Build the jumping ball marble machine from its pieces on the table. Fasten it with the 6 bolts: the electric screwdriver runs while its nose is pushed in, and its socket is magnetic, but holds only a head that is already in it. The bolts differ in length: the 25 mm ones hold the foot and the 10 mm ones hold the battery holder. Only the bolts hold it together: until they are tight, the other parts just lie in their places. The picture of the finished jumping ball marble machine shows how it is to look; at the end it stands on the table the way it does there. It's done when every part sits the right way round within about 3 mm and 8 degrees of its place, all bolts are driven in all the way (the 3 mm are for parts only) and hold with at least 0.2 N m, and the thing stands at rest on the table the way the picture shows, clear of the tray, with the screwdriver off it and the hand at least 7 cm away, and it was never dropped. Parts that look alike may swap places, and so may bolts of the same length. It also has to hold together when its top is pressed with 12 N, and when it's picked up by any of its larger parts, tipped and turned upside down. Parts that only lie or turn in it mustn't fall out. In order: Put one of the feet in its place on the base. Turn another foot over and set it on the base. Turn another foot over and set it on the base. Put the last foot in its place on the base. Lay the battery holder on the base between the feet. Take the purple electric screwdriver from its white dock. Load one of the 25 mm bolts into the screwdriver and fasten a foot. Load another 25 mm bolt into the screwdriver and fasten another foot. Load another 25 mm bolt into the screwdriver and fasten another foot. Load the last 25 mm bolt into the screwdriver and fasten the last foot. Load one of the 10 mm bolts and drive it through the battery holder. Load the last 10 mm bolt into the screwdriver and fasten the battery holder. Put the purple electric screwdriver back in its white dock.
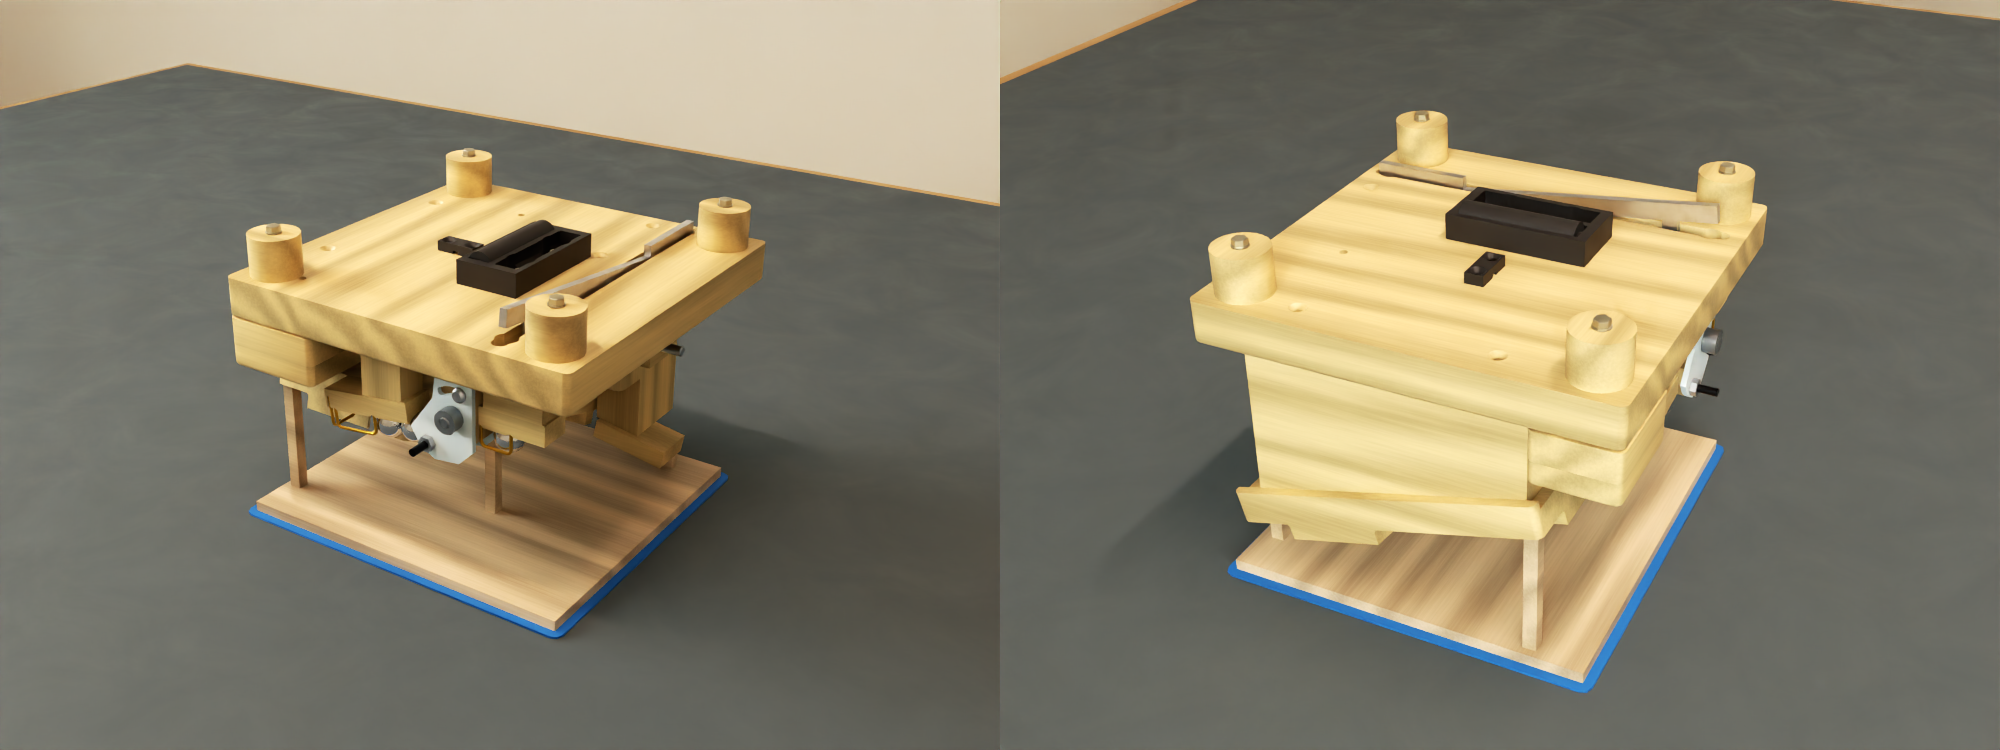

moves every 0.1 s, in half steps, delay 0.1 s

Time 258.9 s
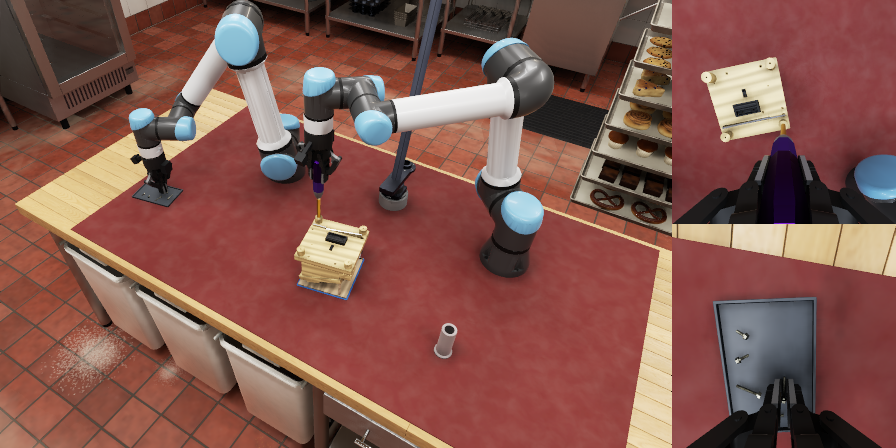C544 R352780583501600500538500592006 L491711517499600500415499553030

hold
hold
hold
hold
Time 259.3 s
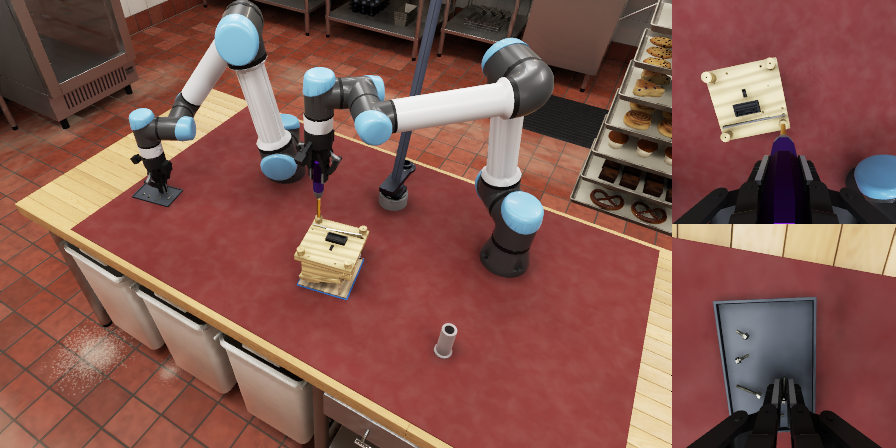C544 R352780583501600500538500592006 L491711517499600500415499553030

hold
hold
hold
hold
